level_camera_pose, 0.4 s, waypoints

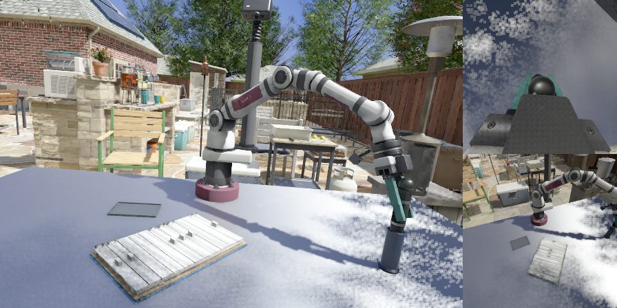R 423 249 626, 25 90 -35, -81 -1 -59, 31. Camera 396, 2 21 98, 100 -7 0
R606562406525590465419499441031

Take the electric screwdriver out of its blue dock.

R606552407525590465419500441000
